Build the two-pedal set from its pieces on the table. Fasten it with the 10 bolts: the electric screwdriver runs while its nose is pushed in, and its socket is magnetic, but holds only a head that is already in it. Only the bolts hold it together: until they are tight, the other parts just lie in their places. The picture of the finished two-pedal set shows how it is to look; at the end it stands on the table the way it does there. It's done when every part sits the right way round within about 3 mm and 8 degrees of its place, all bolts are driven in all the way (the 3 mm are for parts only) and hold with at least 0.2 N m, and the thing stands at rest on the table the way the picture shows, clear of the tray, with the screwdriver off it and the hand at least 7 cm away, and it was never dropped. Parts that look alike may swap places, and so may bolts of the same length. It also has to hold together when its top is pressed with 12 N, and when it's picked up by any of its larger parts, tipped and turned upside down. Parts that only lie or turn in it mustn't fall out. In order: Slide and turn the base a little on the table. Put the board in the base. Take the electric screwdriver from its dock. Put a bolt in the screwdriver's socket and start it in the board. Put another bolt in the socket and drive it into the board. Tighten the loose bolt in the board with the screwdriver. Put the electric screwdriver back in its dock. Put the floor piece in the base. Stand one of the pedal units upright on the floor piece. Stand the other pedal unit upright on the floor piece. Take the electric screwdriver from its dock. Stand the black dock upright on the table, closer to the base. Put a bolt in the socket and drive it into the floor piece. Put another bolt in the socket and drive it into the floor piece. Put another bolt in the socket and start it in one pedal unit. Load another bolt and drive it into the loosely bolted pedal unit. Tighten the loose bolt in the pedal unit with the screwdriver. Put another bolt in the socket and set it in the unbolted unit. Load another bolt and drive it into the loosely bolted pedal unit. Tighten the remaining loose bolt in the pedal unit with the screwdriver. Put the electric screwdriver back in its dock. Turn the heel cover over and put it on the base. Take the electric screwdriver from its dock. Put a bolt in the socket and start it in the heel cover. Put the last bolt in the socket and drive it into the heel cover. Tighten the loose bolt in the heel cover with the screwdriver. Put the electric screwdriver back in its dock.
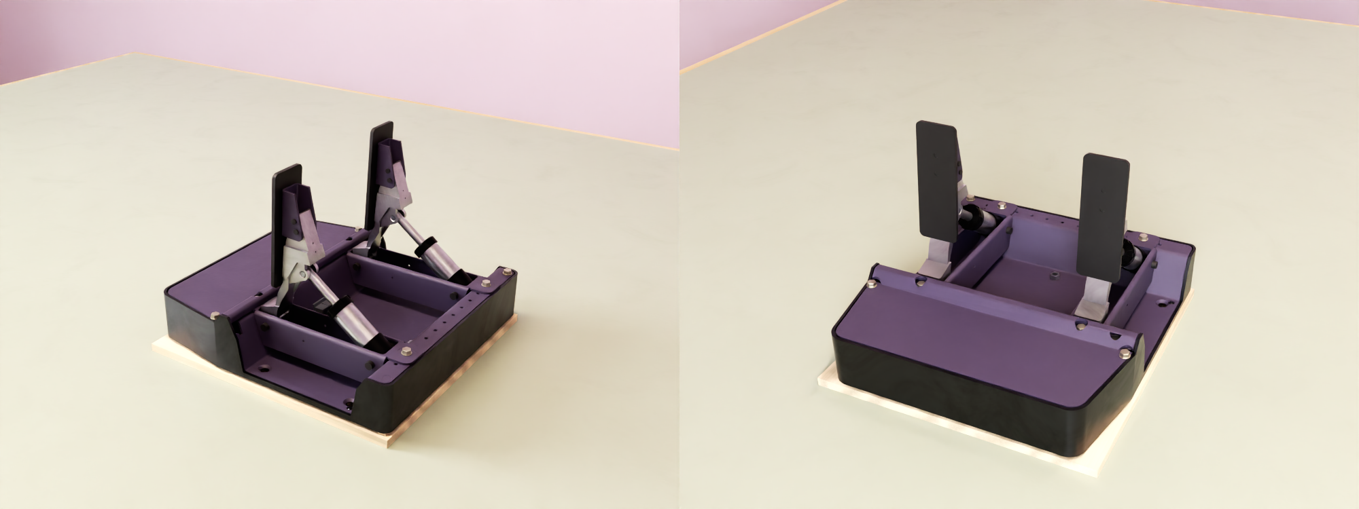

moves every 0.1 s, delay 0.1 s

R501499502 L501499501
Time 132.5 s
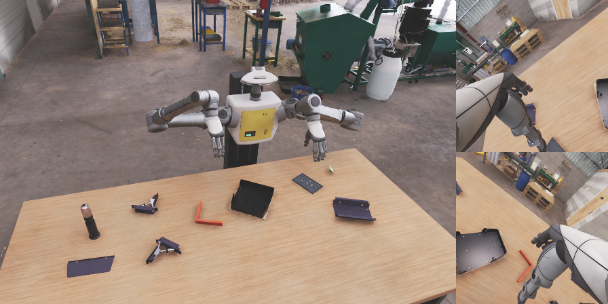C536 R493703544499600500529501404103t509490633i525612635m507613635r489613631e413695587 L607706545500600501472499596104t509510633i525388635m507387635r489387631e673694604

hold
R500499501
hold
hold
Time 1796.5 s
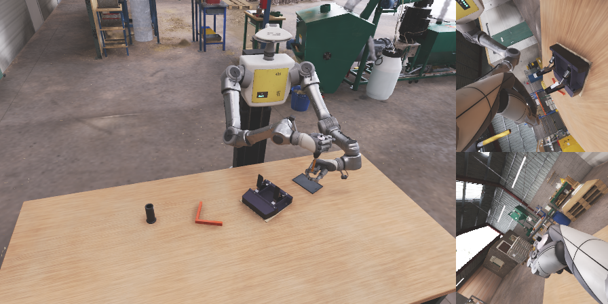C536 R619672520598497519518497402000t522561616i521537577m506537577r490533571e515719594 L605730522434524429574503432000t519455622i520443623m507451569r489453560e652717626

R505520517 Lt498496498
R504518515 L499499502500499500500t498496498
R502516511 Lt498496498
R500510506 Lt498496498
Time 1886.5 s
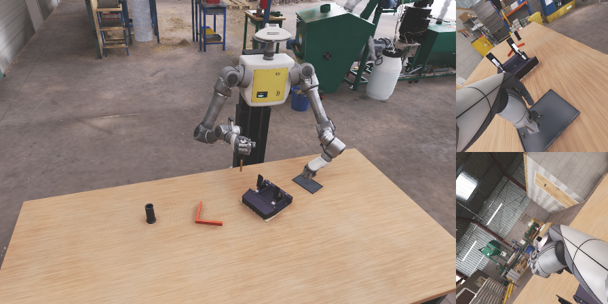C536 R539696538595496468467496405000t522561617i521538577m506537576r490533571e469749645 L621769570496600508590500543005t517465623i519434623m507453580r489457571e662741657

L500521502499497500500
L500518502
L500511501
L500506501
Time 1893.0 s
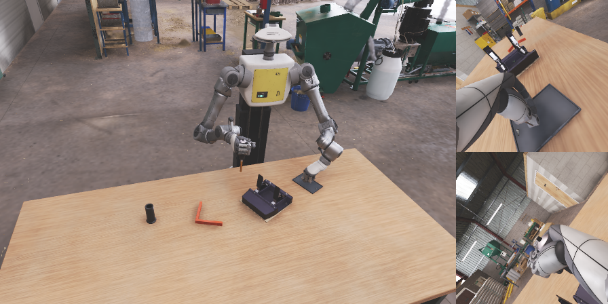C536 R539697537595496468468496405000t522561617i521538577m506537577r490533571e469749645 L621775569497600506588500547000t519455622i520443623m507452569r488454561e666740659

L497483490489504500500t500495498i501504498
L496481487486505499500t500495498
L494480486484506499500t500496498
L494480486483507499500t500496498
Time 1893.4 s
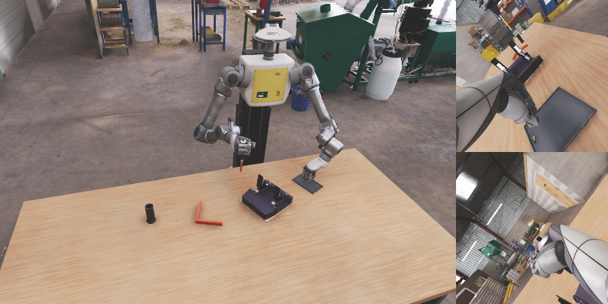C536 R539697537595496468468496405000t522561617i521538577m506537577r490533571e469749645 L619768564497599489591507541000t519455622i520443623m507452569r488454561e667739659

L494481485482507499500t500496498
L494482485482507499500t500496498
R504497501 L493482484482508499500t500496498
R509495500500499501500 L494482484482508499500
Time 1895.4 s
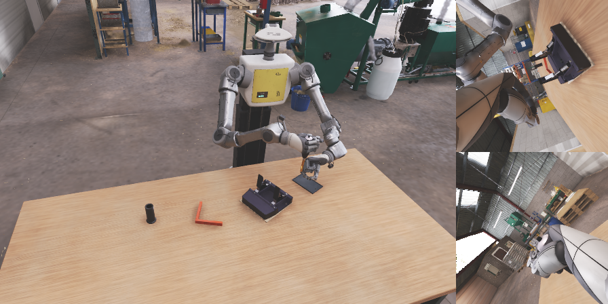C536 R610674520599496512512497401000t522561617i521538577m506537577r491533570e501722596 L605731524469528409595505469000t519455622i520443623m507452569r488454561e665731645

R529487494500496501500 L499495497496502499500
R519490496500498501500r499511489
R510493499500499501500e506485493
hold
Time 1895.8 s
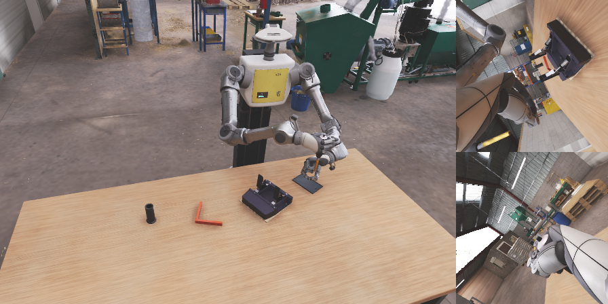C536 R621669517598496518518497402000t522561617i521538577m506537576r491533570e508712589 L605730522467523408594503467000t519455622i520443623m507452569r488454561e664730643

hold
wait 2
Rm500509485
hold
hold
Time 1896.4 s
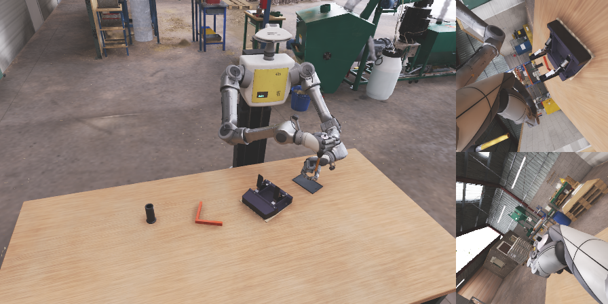C536 R622669517598496518518497402000t522561617i521538577m506537576r490533570e509710588 L605730523467523408594503467000t519455622i520443623m507452569r488454561e664730643

hold
hold
hold
R500498502499500501500
hold
hold
hold
hold
hold
hold
hold
hold
hold
hold
Rr499511489
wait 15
Rr499511488
hold
hold
hold
hold
Rm500509486
R500499502
R500501504500499501500
R500504508500498501500
R498510514500497501500
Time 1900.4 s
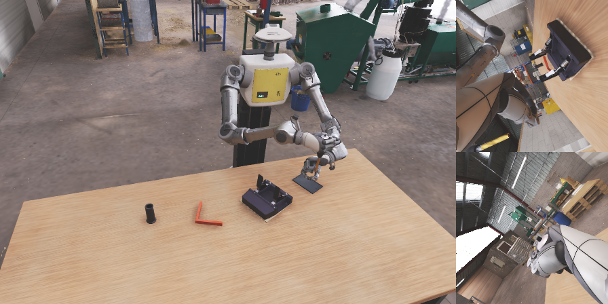C536 R622670518598496519519497402000t522561617i521538577m506537577r490533570e508710588 L605730523467523408594503467000t519455622i520443623m507452569r488454561e664730643

R496516518499497501500
R495519519499496500500
R495520518500496500500
R497518514500497501500
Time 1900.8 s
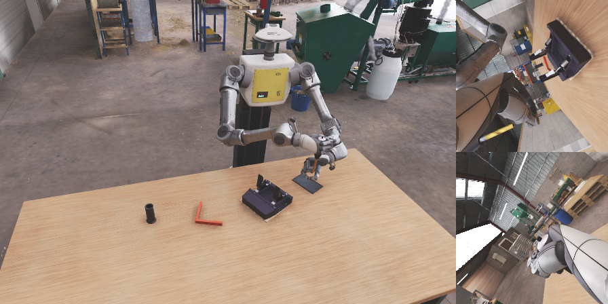C536 R621676524597496523523496403000t522561617i521538577m506537577r490533570e504714591 L605730523467523408594503467000t519455622i520443623m507452569r488454561e664730643

R499515510500498501500r499511489
R500509506
R499505503499499501500 L499499502
R499501502
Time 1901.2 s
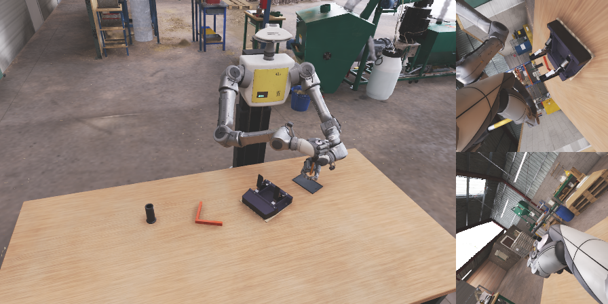C536 R620683528597496526525497403000t522561617i521538577m506537577r490533571e501718593 L605730523467523408594503467000t519455622i520443623m507452569r488454561e664730643

hold
hold
Rm501509485
hold
hold
hold
Rm500509485
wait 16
Rr500511488
hold
L500497501
L500495501
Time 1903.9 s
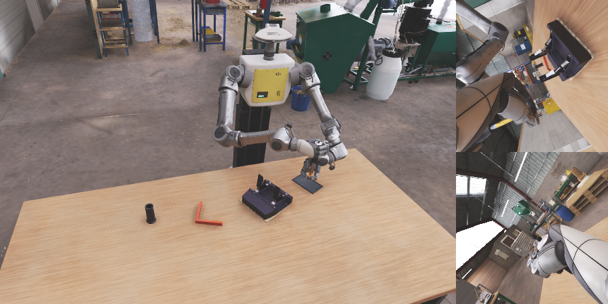C536 R620684528596497526526496403000t522561617i521538577m506537576r491533570e501717593 L605730523467523408594503467000t519455622i520443623m507452569r488454561e663730643

L500492501
L500491502
L500492502
hold
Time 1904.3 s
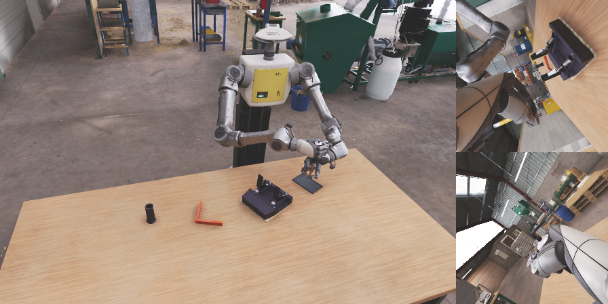C536 R620684528596497526526496403000t522561617i521538577m506537576r491533570e501717593 L605728523467523408594503467000t519455622i520443623m507452569r488454561e664729643

L500498501
Rr499511489
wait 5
L499499501
hold
L499499501
hold
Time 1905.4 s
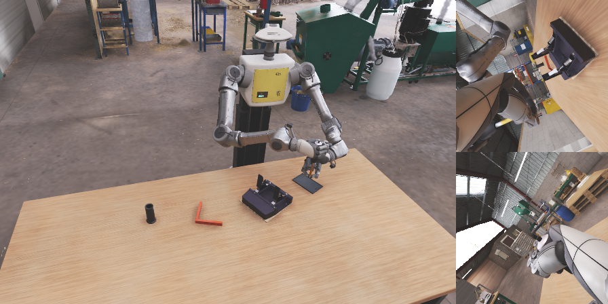C536 R620684528596497526526496403000t522561617i521538577m506537576r490533571e501717593 L605727523467523408594503467000t519455622i520443623m507452569r488454561e664729643

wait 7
L499498501
L499497501
hold
L500497502500498500500
L499498502500492500500
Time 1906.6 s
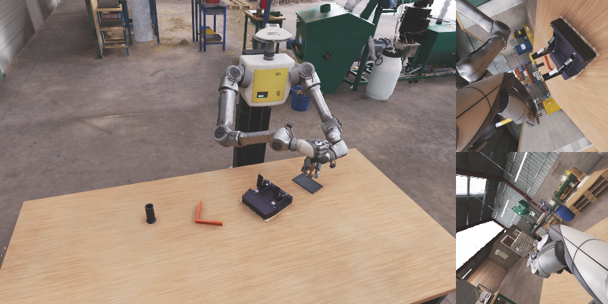C536 R620684528596497526526496403000t522561617i521538577m506537576r490533571e501717593 L605727523468524408595503468000t519455622i520443623m507452569r488454561e664729643

Rr498511488 L498498502500490500500
Ri502511483 L499498502499500500500
Rm500509484 L501498501499511500500
L503498500500516500500
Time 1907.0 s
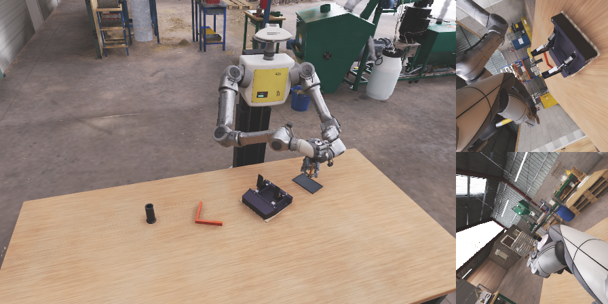C536 R620683528596497526526496403000t522561617i521538577m506537576r490533570e501717593 L605727523471523407596503471000t519455622i520443623m507452569r488454561e664731644

L502498500500513500500
Rr499511489 L500497501500501500500
L498497502500492500500
L498497503500493500500i500503499
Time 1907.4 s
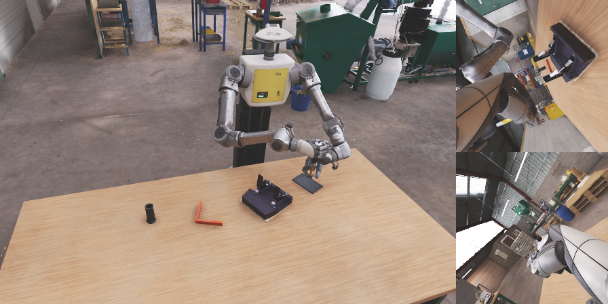C536 R620684528596497526526496404000t522561617i521538577m506537576r490533570e501717592 L605727522463524410593503462000t519455622i520443623m507452569r488454561e665726640

Rm500509485r500511489 L499498502500497500500t501496499
hold
hold
Lt501496498i501504498
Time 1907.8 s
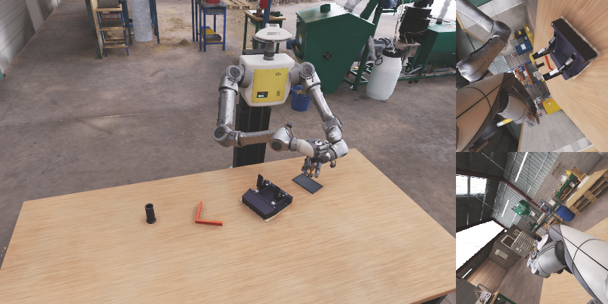C536 R620684528596497526526496404000t522561617i521538577m506537576r490533570e501717592 L605726523467524409594503467000t519455622i520443623m507452569r488454561e666728642

hold
hold
L499501502
L499503502t501497499
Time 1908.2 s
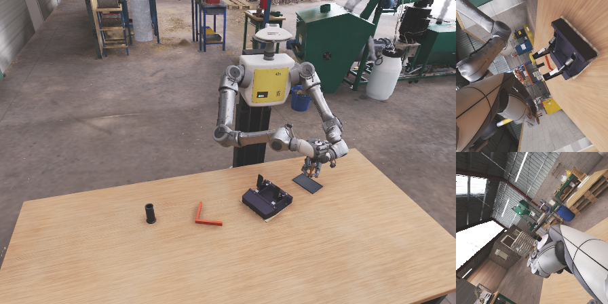C536 R620684528596497526526496404000t522561617i521538577m506537576r490533570e501717592 L605726523467523409594503467000t519455622i520443623m507452569r488454561e666728642

Ri501512483 L499504501t501497499i500503499
L500504501t501497499m500500501r501500501
L500504502t501497499
L500503502t500497499
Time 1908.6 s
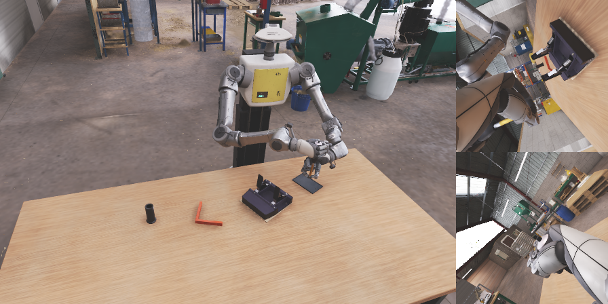C536 R620684528596497526526496404000t522561617i521538577m506537576r490533570e501717592 L605728523467524409594503467000t519454622i520444623m507452569r489454561e665728643

Lm500500501
Lt500497499
Lt500497499
Li500503499
Lt500497499
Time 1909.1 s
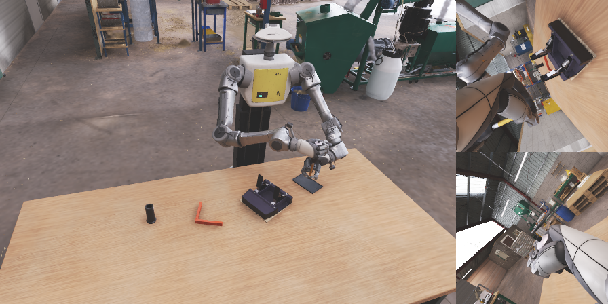C536 R620684528596497526526496403000t522561617i521538577m506537576r490533570e501717593 L605729523467524409594503467000t519454622i520443623m507452570r489454562e665729643

hold
Lt500496499
Li501504498
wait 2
Lt500496498
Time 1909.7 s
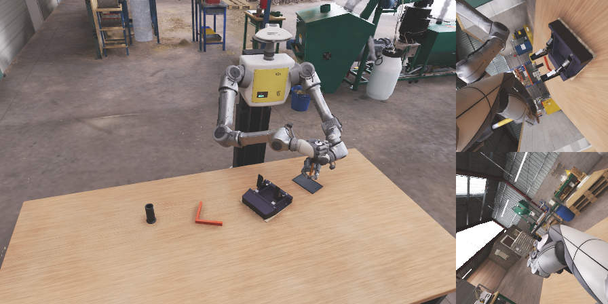C536 R620684528596497526526496403000t522561617i521538577m506537576r490533570e501717593 L605729523467524409594503467000t519454622i520443623m507452570r489454562e665729643

Lt500496498
Lt500496498
Lt500497499
Rr499511488
L499498501
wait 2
Rr499511489 Lr500501501
hold
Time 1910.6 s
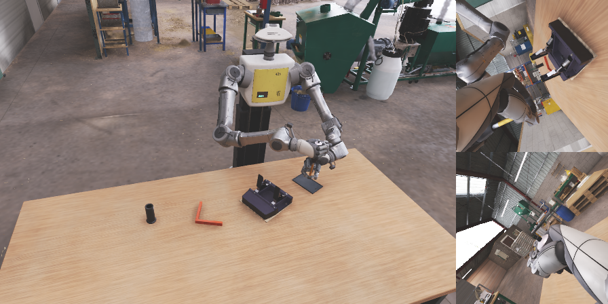C536 R620684528596497526526496403000t522561617i521538577m506537576r490533570e501717593 L605729523467524409594503467000t519453622i520444623m507452570r489454562e665729643

hold
hold
hold
hold
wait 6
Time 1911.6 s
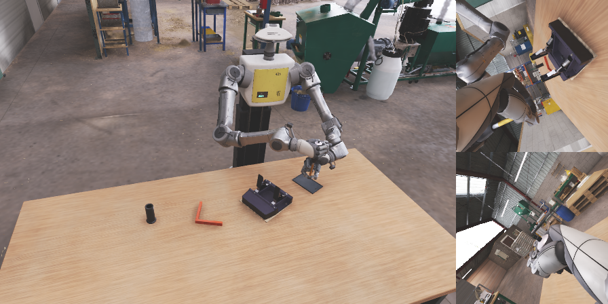C536 R620684528596497526526496403000t522561617i521538577m506537576r490533570e501717593 L605729523467524409594503467000t519453622i520444623m507452570r489455563e665729643

hold
hold
hold
hold
Rm501509485
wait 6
Rm500509485
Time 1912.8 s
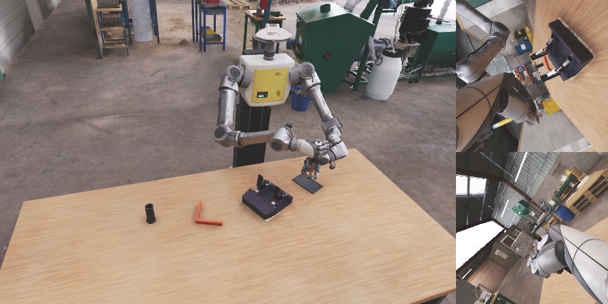C536 R620684528596497526526496403000t522561617i521538577m506537576r490533570e501717593 L605729523467524409594503467000t519453622i520444623m507452570r489455563e665729643

hold
hold
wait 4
L500499502
R499496502 L500498503
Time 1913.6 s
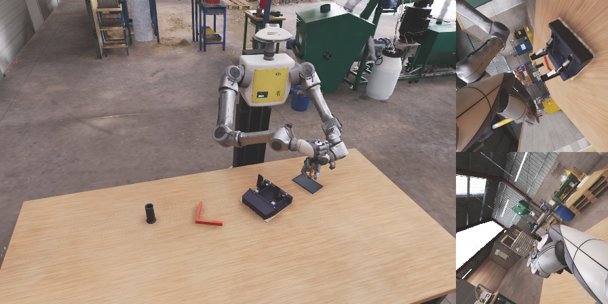C536 R620684528596497526526496403000t522561617i521538577m506537576r490533570e501717593 L605729523467524409594503467000t519453622i520444623m507452570r489455563e665729643

R498494502 L501498505
R492492503499501501500 L502497507
R484494505500502501500 L502496510
R473499506500504500500 L503495512501499501500
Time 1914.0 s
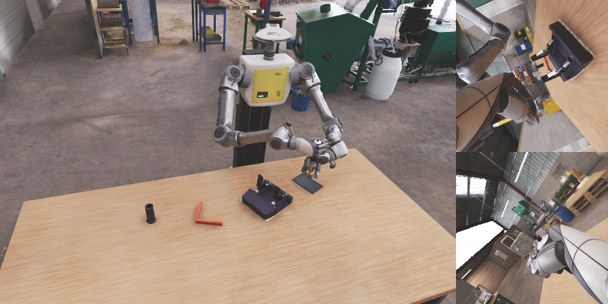C536 R618682528597497525525496403000t522561617i521538577m506537576r490533570e500717593 L606729524467524409594503467000t519453622i520444623m507452570r489455563e666729644

R464503508500505500500 L505495513502498502500
R455506509499506500500 L510495515505495503500
R449508511499507500500 L514494517508492504500
R447508512500507500500 L518493519510490506500
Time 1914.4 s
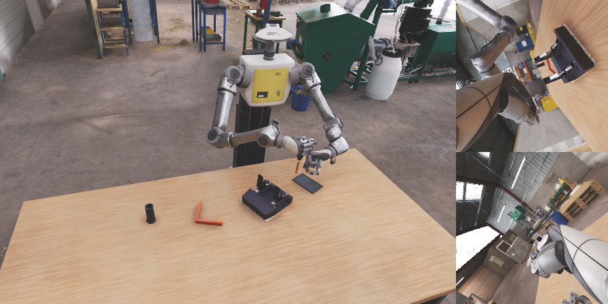C536 R599685532599497515515496401000t522561617i521538577m506537576r490533570e488729604 L610727531472529408596509474000t519453622i520444623m507452570r489455563e671731651

R447508513500506500500 L520494519511489507500
R447508512499506501500 L521494519511488508500
R448508511499507500500 L521494518511487508500
R449509511500507500500m500509486 L521494519512487507500
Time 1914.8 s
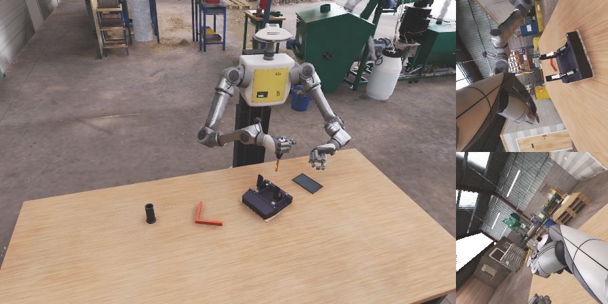C536 R580688536600497506506496400000t522561617i521538577m506537576r490533570e477734614 L619725537483541410597520491000t519453622i520444623m507452570r489455563e674733657

R450511511500507500500r500511489 L521494519512487507500
R454513509500506500500e466503530 L521494518511487507500e497509512
R459517508500505500500 L522495518511487507500
R470524507500503500500 L522495517512487507500
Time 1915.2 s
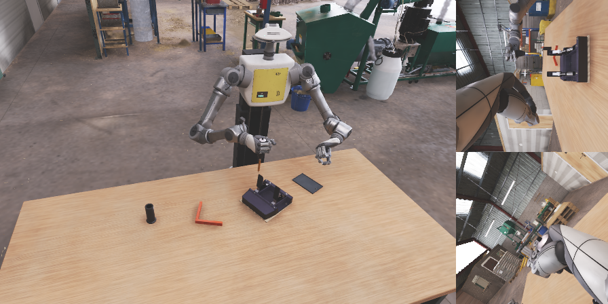C536 R559694540600497496496497400000t522561617i521538577m506537576r491533570e465738628 L628724545494555417595529513000t519453622i520444623m507452570r489455563e675737664

R480531505499502501500 L522495517512487507500
R491538502r499511489 L522494517512487507500
R498540500 L522494518512487507500e499503504
R501537500500500500500 L523494518512487507500
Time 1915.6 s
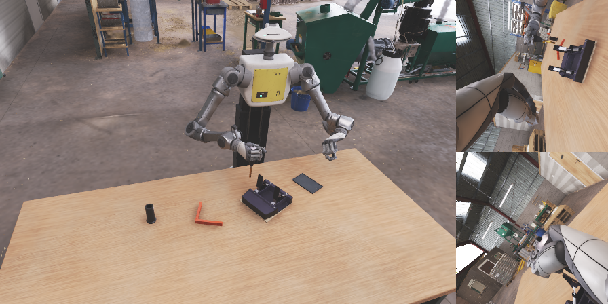C536 R552710541600497493493496400000t522561617i521538577m506537576r490533570e457740640 L640722553504571430586534539000t519453622i520444623m507452570r489455563e675739669

R500531501 L523494519512487507500
R500520502 L523494519512487506500
R499510501 L523494519512487506500
R500504501 L522495517512487506500e504496499
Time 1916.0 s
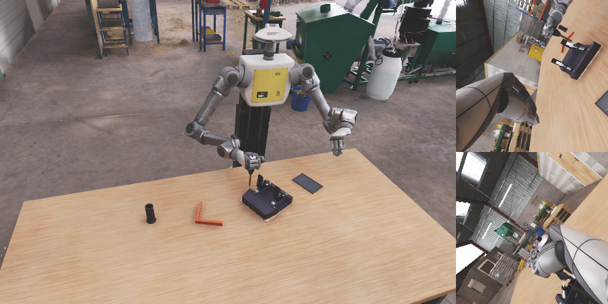C536 R552719541600496493493496400000t522561617i521538577m506537576r490533570e457741642 L649721559508581442575533557000t519453622i520444623m507452570r489455563e677739670

R500500501501500501500 L522495517512487506500
L522495517512487507500
Rm500509485 L523494518512487506500
L524494518512487506500
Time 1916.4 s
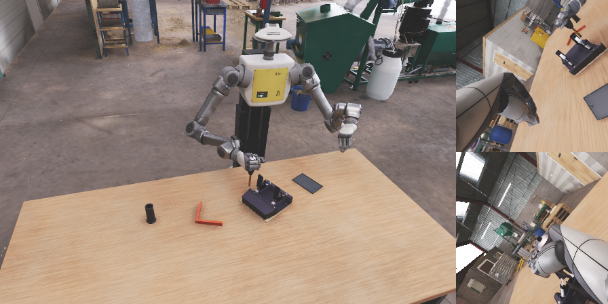C536 R552720541600496493493497400000t522561617i521538577m506537576r490533570e457741642 L659720567509591459559528576000t519453622i520444623m507452570r489455563e679737671

L524495518512486506500
L524495518512486506500e508492496
L523495518512487506500
L523495517512487506500
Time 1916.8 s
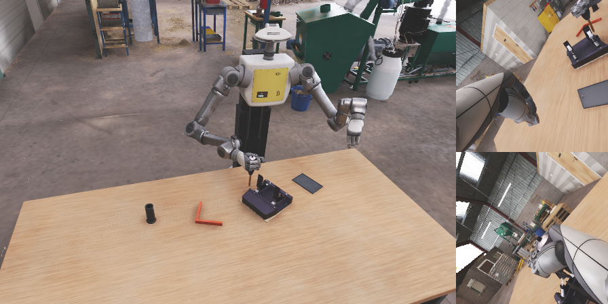C536 R552720541600496493493497400000t522561617i521538577m506537576r490533570e457741642 L669718574508597477540518590000t519453622i520444623m507452570r489455563e683734670

L523495517512487505500
L521496516511488505500e516484503
Rr499511489 L517497514509490504500e520481507
L512497510507493503500e518483508
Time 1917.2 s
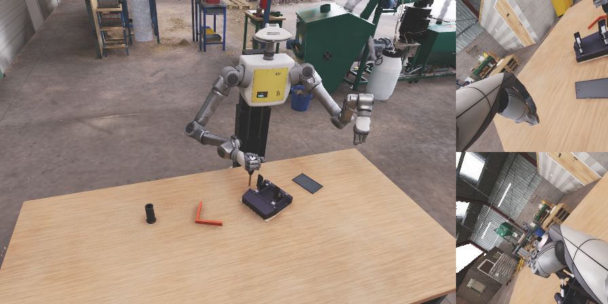C536 R552720541600496493493497400000t522561617i521538577m506537576r490533570e457741642 L678717581502600495523505597000t519453622i520444623m507452570r489455563e688729671

L508497507504495502500
Le506494502
hold
hold
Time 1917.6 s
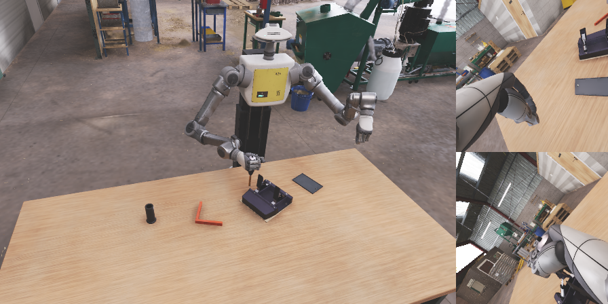C536 R552720541600496493493497400000t522561617i521538577m506537576r490533570e457741642 L681717583500600500517500599000t519453622i520444623m507452570r489455563e694724673

hold
hold
hold
hold
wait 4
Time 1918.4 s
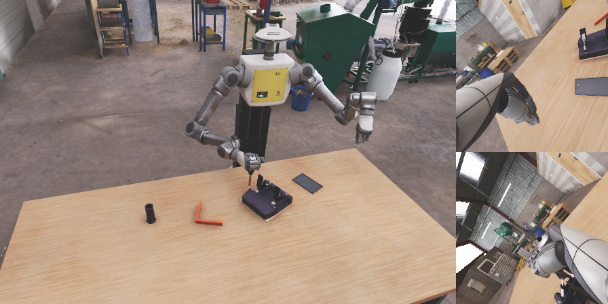C536 R552720541600496493493497400000t522561617i521538577m506537576r490533570e457741642 L681716583500600500517500599000t519453622i520444623m507452570r489455563e694724673

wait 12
R500499501
R500504501
R500508502
R499510501
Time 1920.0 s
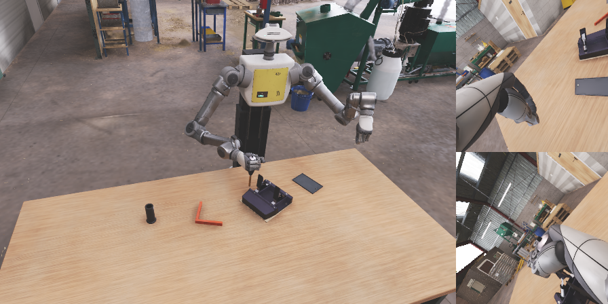C536 R552722541600496493493497400000t522561617i521538577m506537576r490533570e457741643 L681716583500600500517500599000t519453622i520444623m507452570r489455563e694724673

R499509501
R500507501
R500505501m501509485
hold
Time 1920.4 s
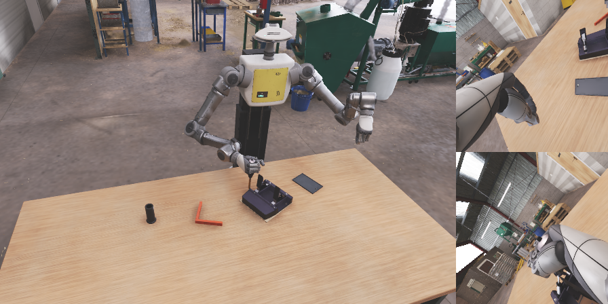C536 R552725541600496493493497400000t522561617i521538577m506537576r490533570e456741643 L681716583500600500517500599000t519453622i520444623m507452570r489455563e694724673

hold
hold
Rm500509485
R500499501
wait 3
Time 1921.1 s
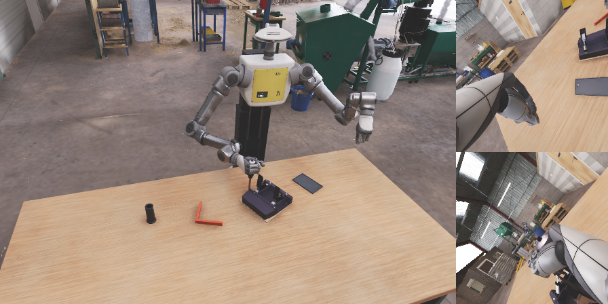C536 R552726541600496493493497400000t522561617i521538577m506537576r490533570e456741643 L681716583500600500517500599000t519453622i520444623m507452570r489455563e694724673

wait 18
R500499501
hold
Rm500509485
hold
hold
hold
R499499501
R499500501
R500501501
R500502501
hold
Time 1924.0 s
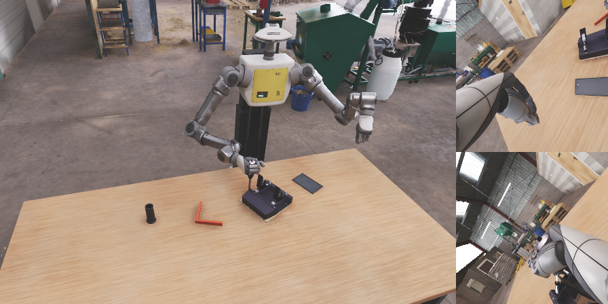C536 R552727541600496493493497400000t522561617i521538577m506537576r490533570e456741643 L681716583500600500517500599000t519453622i520444623m507452570r489455563e694724673

hold
hold
hold
hold
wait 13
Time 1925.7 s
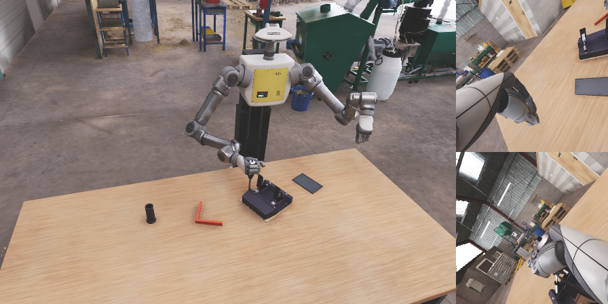C536 R552727541600497493493497400000t522561617i521538577m506537576r490533570e456741643 L681716583500600500517500599000t519453622i520444623m507452570r489455563e694724673

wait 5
R499500501
R499498501
R498497500
R498496500
hold
hold
R500499502
